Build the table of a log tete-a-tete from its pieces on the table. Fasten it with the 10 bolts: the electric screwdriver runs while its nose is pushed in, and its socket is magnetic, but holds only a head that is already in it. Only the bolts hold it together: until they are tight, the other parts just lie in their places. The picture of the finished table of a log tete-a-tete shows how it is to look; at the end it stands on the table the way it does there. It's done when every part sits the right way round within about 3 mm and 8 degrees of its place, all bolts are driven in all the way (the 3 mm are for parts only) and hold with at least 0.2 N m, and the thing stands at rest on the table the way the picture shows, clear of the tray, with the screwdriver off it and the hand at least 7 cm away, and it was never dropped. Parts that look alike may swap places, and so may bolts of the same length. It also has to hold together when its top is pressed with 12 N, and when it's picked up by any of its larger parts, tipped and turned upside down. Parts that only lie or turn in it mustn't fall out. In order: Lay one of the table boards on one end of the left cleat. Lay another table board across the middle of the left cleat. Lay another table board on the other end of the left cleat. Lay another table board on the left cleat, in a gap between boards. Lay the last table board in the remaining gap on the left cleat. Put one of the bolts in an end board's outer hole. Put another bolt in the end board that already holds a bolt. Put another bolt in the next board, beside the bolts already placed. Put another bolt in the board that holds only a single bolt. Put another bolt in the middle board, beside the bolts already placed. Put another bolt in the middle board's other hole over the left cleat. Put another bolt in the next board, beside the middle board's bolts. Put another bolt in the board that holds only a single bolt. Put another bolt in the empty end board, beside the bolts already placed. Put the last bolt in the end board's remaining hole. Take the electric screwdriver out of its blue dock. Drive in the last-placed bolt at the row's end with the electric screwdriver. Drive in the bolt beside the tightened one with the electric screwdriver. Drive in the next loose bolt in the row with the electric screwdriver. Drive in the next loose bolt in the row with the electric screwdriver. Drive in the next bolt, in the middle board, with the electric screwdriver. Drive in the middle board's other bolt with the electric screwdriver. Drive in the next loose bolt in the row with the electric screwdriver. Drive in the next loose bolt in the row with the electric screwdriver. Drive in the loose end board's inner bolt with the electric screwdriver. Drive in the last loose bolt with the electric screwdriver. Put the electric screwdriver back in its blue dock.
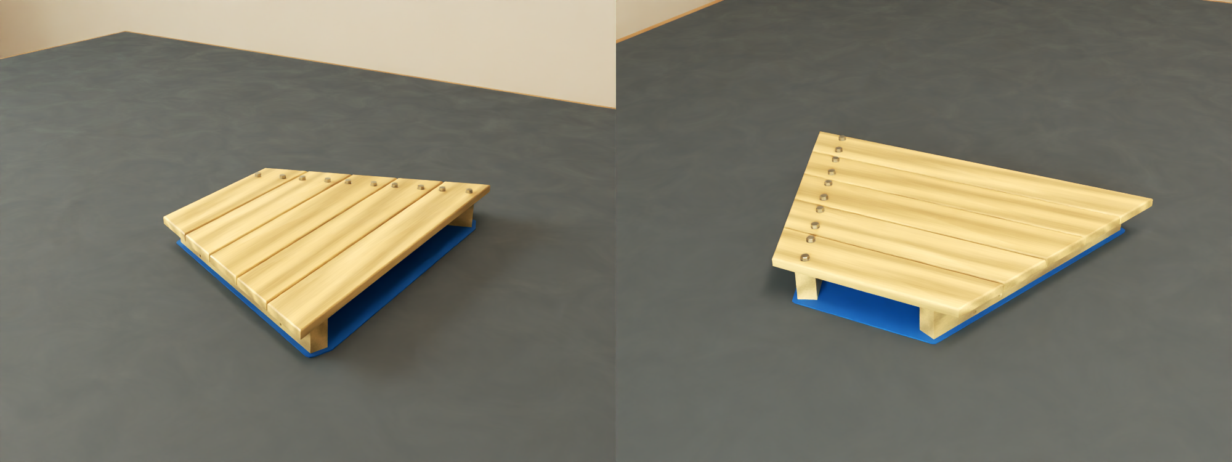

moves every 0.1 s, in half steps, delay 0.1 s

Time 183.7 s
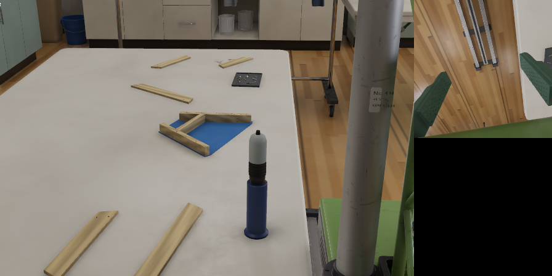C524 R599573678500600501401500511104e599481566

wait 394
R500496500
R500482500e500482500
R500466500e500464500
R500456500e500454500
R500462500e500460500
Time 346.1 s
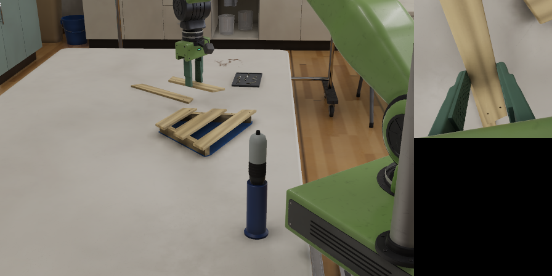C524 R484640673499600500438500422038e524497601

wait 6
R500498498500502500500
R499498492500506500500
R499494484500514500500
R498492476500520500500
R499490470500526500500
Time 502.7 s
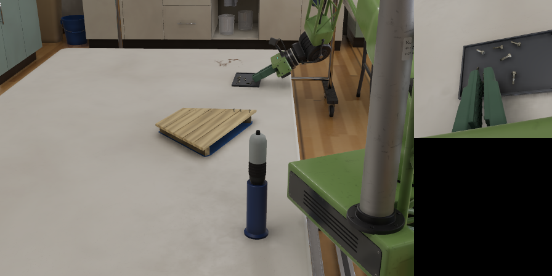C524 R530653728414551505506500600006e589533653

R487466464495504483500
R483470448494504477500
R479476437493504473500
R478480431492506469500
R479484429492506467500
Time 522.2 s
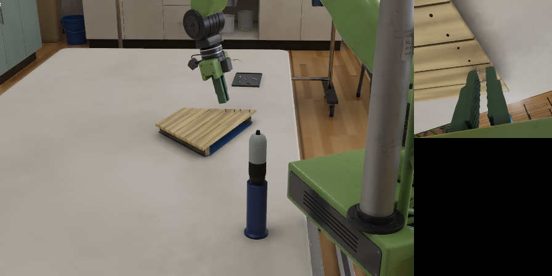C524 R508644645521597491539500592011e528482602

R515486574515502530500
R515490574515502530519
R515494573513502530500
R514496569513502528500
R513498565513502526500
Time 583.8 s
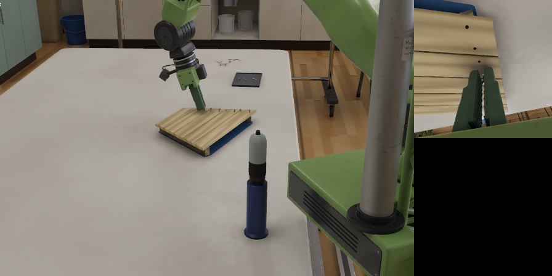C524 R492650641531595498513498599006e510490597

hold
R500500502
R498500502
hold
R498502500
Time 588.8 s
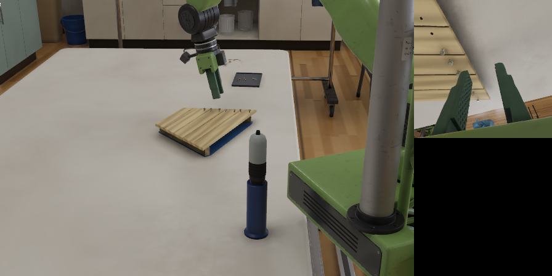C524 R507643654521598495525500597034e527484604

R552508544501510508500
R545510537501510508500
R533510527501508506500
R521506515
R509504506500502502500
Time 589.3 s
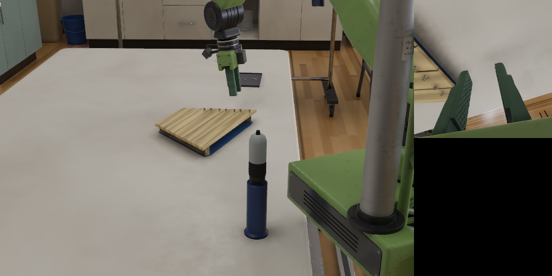C524 R517645662515599494533501595034e537485610

hold
hold
hold
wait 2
R502500500 B502498501
B510494504
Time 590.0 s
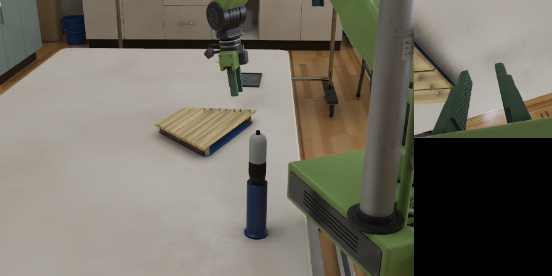C524 R518645662514599494533501594034e537485610

B523489508
B535483512
B544478515
R500500502 B551474518
B555471520
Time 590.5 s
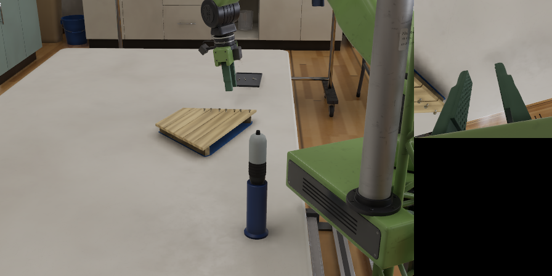C524 R511645679514599495529501596034e533485628

B556469520
B554469519
B551470519
B545473517
B536478514
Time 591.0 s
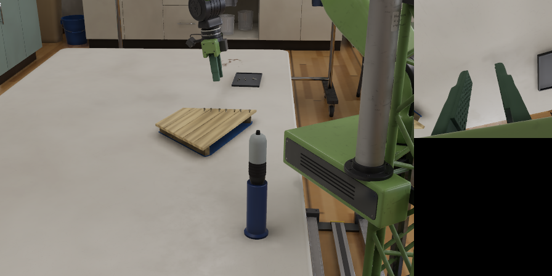C524 R503645703514599496522501598034e529485651

B526483509
B515490506
hold
hold
hold
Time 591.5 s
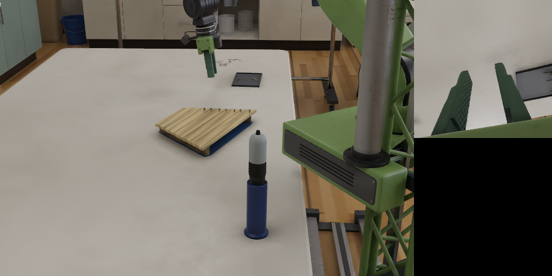C524 R499645711515599496520501598034e526485663

hold
hold
hold
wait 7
R502500502
R507498507500502502500
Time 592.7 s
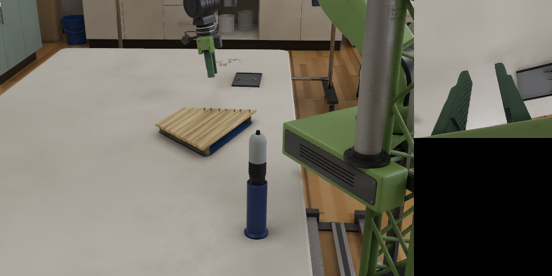C524 R500645711515599496520501598034e526485662

R513496516500504502500
R523496528501506504500
R531498539503508506500
R541502550503512508500
R549504556504514509500
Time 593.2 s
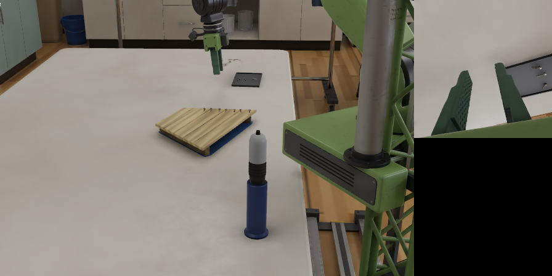C524 R506644719510599497526500596034e533485667

R553508560504514509500
R553510558504512509500
R548522554503512508500
R543530547503510506500
R528536534503508504500
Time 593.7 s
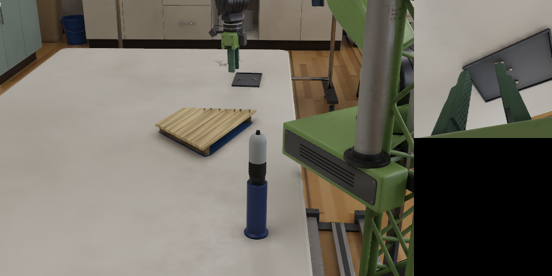C524 R519648733503600499536500593034e543488675

R518534521503504504500
R508526511
R505516503
R500508500
hold
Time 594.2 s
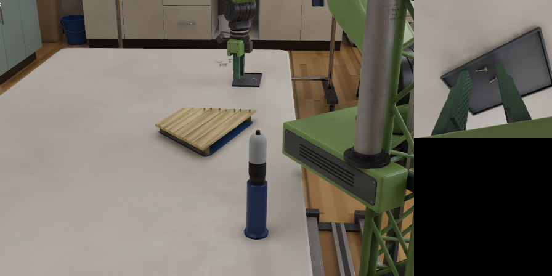C524 R522655737501600500539500592034e546493681

hold
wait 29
R500500500500500500474
R500500498
R500500498500502500500
R502502498
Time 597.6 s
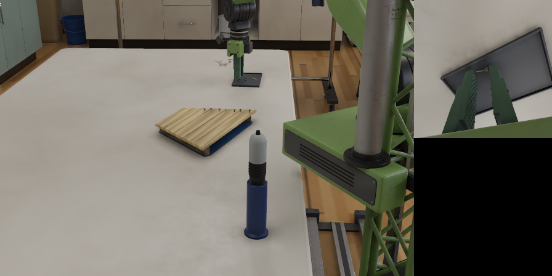C524 R522655736501600500539500592012e546494681

R502506498
R502508498
R502508498
R502508498
R500508500
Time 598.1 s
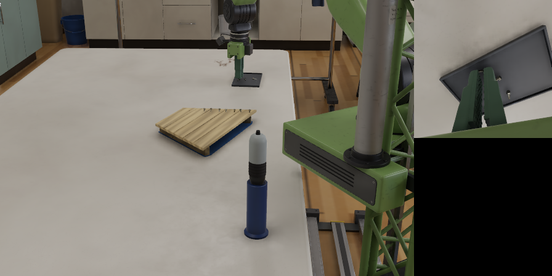C524 R522657736501600500540500592006e546494681

R498506500
R496504501
R494502501
R492502503
R491502504
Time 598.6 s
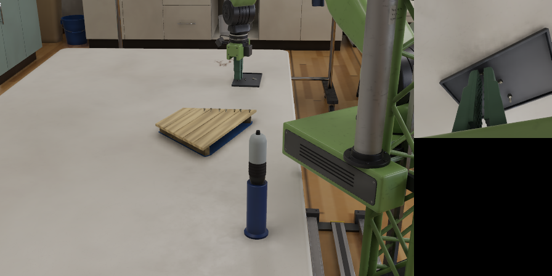C524 R521658736501600500540500592006e545495682

R491500504
R494496503
R498492502
R498488502
R498488500
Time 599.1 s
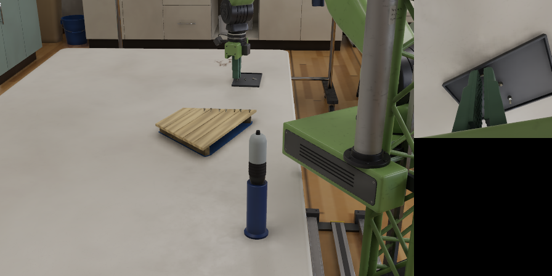C524 R520657737501600500540500592006e544495681

hold
hold
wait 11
R502498500500498500500
R502496500500494500528
R504494499500488500500
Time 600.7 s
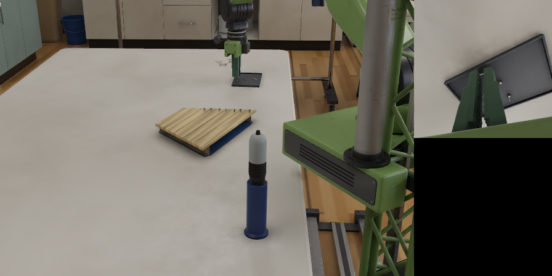C524 R520655737501600500539500592006e545494681

R506494499500482500500
R508496499500480500500
R508498501500480500500
R506502501500484500500
R504504499500492500500
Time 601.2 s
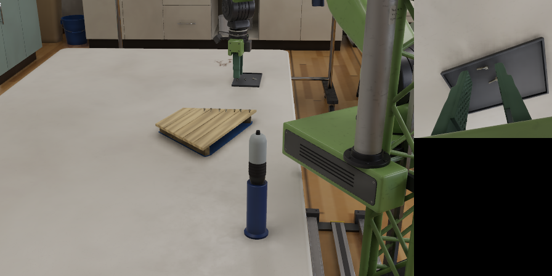C524 R522654737501600500523500597034e546493680

R500504498500496500500
hold
R500500500
hold
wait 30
R500500500500502500488
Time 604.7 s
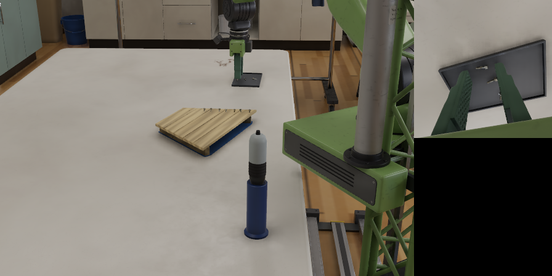C524 R522655737501600500520500598034e546493681

R500500500500504500500
R500500498500504500500
R500500498500506500500
R500500498500506500500
R500508500
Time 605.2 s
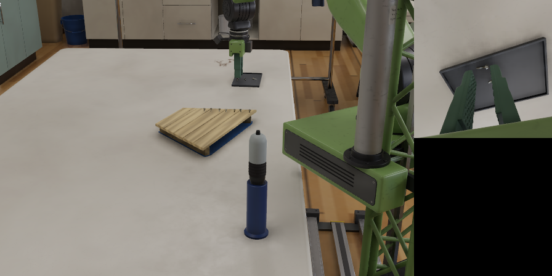C524 R522655736501600500525500597022e546493680

R500516500
R500518500
R500514500
R500508500
R500506500
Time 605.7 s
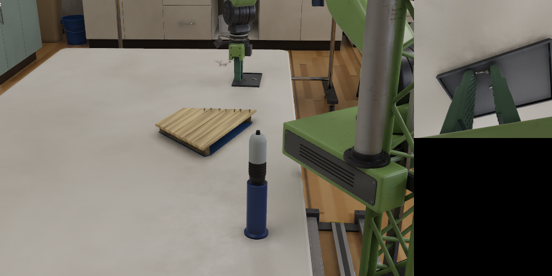C524 R522658736501600500525500597022e545496682

hold
R500500500500500500491
hold
hold
hold
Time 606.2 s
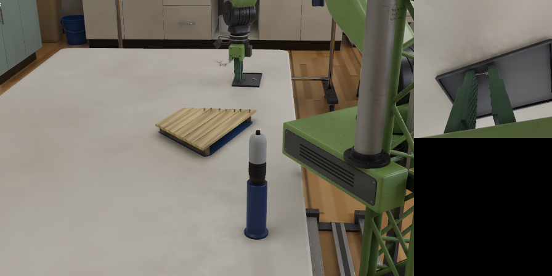C524 R522658736501600500525500597016e545496682

hold
R500500500500500500496
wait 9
R500496500
R501490496
R503488491500498500500
R503488485
R505494481500496500500
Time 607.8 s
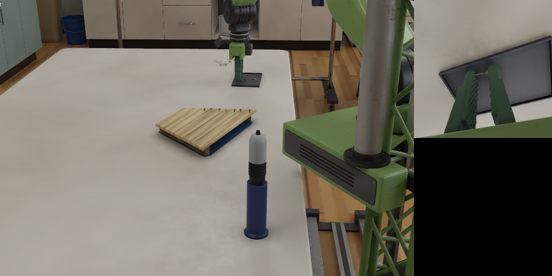C524 R522656735501600500524500597016e546494681

R504500479500494500500
R503508481
R503510485
R503510491500498500500
R501510496
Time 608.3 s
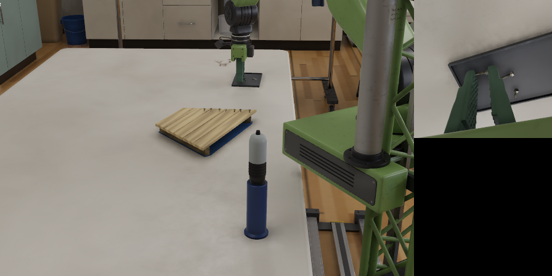C524 R523657731501600500521499598016e545493680

R500506498
hold
hold
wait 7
R500500500500500500515
R500500500500500500506
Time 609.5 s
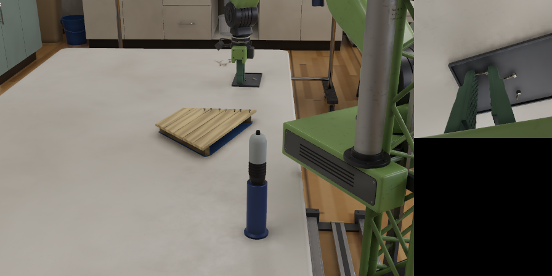C524 R523658730501600500521499598018e545493680

hold
hold
hold
R500496500
R498488500
R498478500498496502500
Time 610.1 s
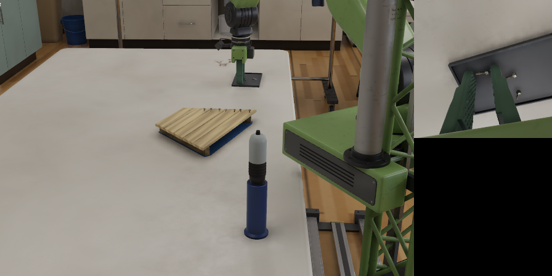C524 R523658730501600500521499598022e545493680

R498472500497492505500
R498474502494488509500
R496478501492482512500
R496482501489478516500
R496486499487474519508
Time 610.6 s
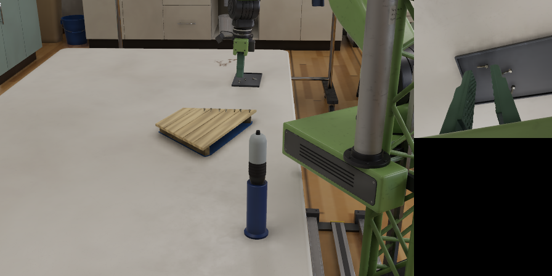C524 R523652730495600496512504599022e549490679

R496490499487472519500
R493492497487470521500
R493490497487470521500
R495492497485470521500
R495492497485472521500
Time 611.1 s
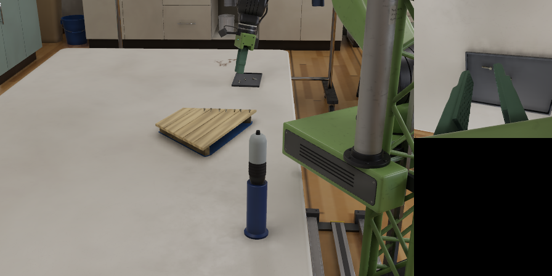C524 R521649730481596482484515598030e555491682

R497494496485472521500
R497496496485470521500
R497498496485470521500
R497498496487470521500
R497498496487470521500
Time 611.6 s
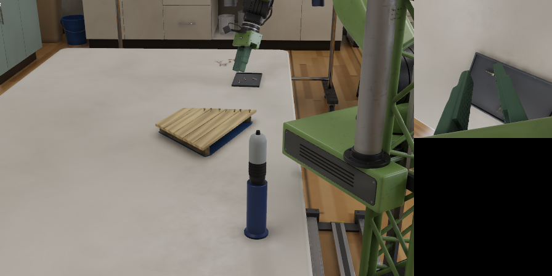C524 R520648729471587461452522585030e559499690

R499498496485470521500
R499500496485472521500
R499502496485472521500
R502500498485470521500
R502502498485470521500
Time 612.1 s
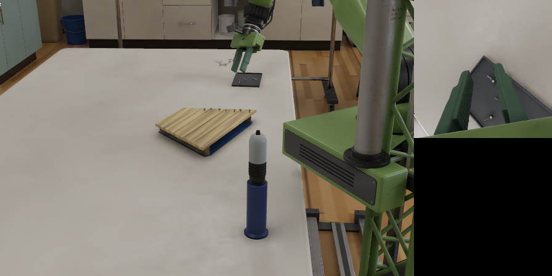C524 R520647728468575443427520566030e560510697

R502502498487470519500
R503504495487470519500
R504504497485470521500
R502508498485472521500
R502510498485472521500
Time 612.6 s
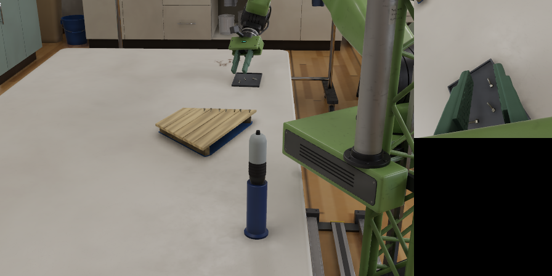C524 R520648727474562426409511541030e558522703

R504512497487474519500
R504514499488476514500
R502512498492484510500
R500510498495490507500
hold
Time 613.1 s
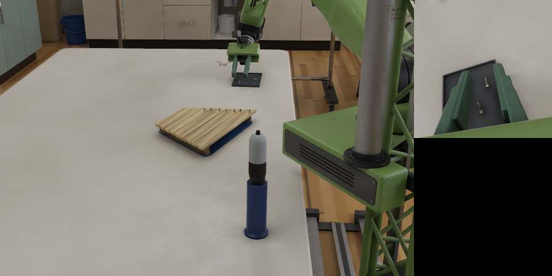C524 R521651727482552416403502522030e555532707

R500502500
hold
hold
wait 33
R500500500500500500482
hold
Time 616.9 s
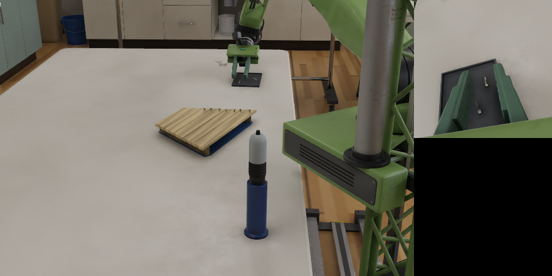C524 R521652727483551416402501521030e554533707

hold
hold
hold
R500506500
R500512498
R500516498
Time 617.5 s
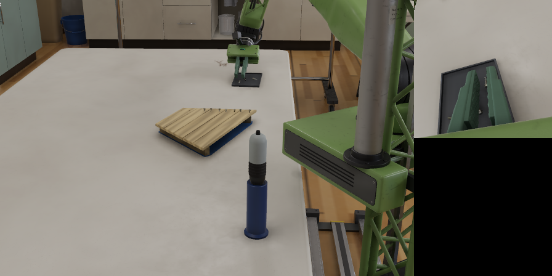C524 R521652727483551416402501521012e554534707

R500512500
R500510500
R500506500
R500504500
R500502500500498500488
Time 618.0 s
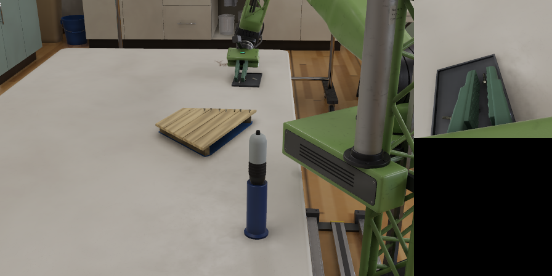C524 R521655727483551416402501521012e554536708

hold
hold
hold
hold
hold
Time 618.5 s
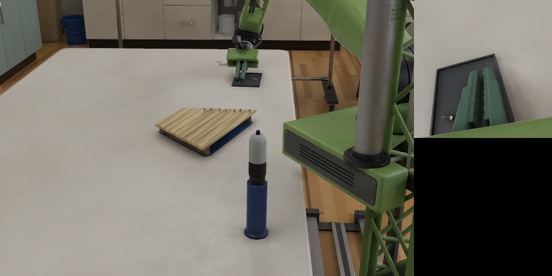C524 R521655727483551415402501520006e554536708

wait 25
R500496500
R500490500
R499480496500498502500
R498472490503492506500
R495468483504486511500
R491470473505480515500
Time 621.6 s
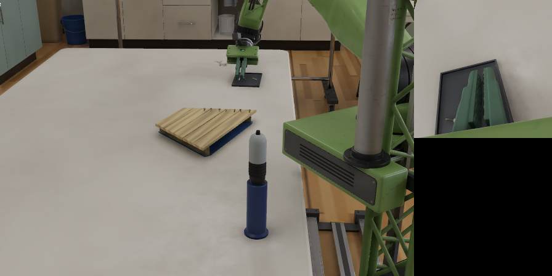C524 R521651726484551415402499517006e554533707

R490478467505476517500
R489482461505472519500
R489484461506470521500
R487488464506470523500
R488490466506472523500
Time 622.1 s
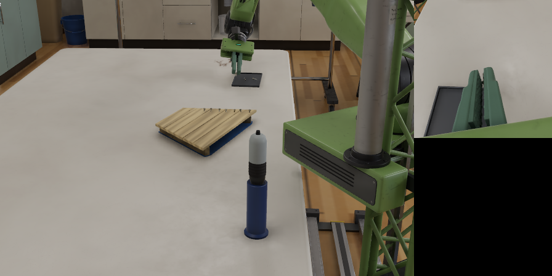C524 R518645716496554416402479492006e546522699

R487488464506472521500
R487490464508472521500
R489490463508472521500
R489490463508470521500
R489492463506470521500
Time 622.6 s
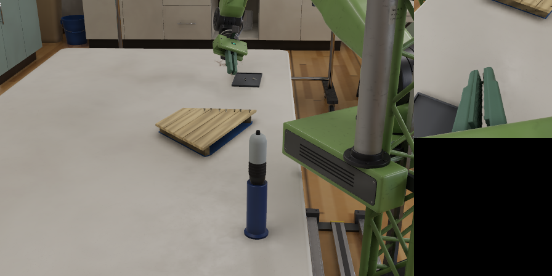C524 R514642706506559420414462466006e539513691

R489492463506472521500
R487492464506472523500
R487494464508472523500
R485496464508472521500
R488496466506472521500
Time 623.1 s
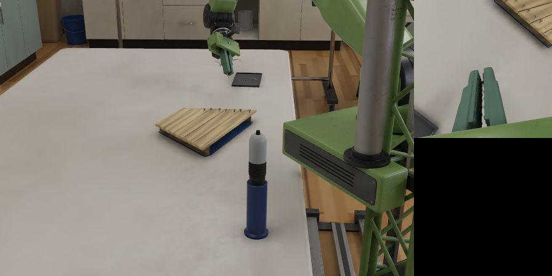C524 R511641697513565425434450445006e534506684

R488496466506470521500
R488494466508470521500
R485496464508472521500
R486496466506472523500
R486496466506472523500
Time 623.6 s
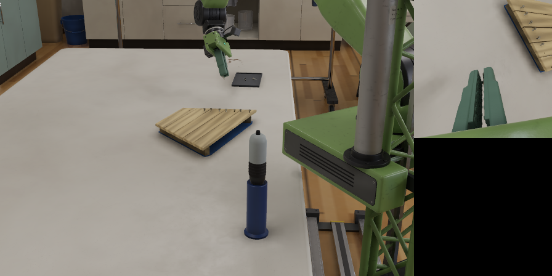C524 R508640688518573434462443427006e529497675

R484496466508472521500
R482498465508472521500
R484500466506472521500
R486498468506472523500
R486498466508472523500
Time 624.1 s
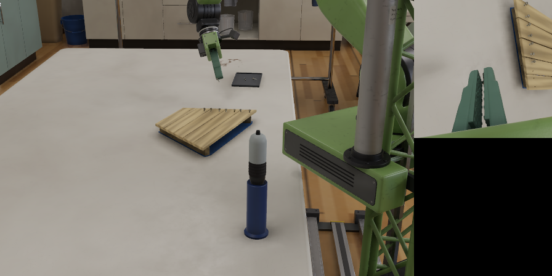C524 R504639677519581444497443418006e525488664

R486498466508472521500
R482498467506472521500
R484500466506472521500
R484500464506472523500
R482500465508472523500
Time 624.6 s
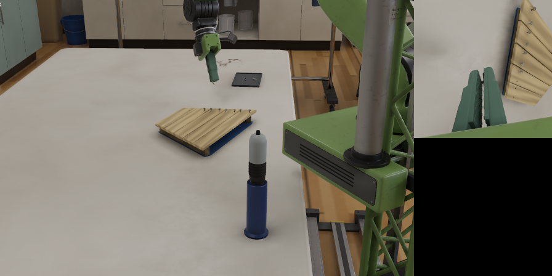C524 R500639669516587453527450418006e523482656

R482500465508472521500
R482500465506472521500
R482500465506470521500
R482502465506472523500
R480504465506472523500
